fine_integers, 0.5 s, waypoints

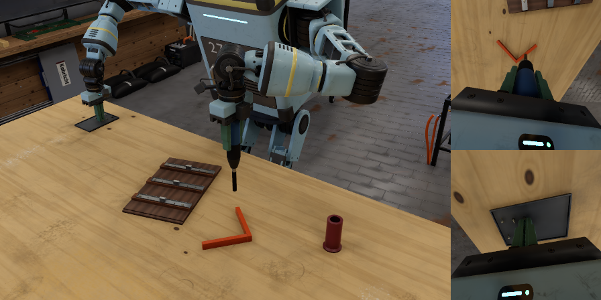R 265 -552 18, 0 0 -100, 100 4 0, 2. L 451 270 259, 0 0 -100, -100 0 0, 35. Base. Camera 1262 930 836, -66 -56 -50, -63 78 -3
26506,-55215,1819,21795,22585,-41,187,45051,27014,25863,22179,-22209,34,3524,0,0,0

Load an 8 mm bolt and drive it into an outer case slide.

26566,-55302,3489,21840,22626,-14,0,45019,27016,25995,22239,-22137,-54,38,-10,-21,0
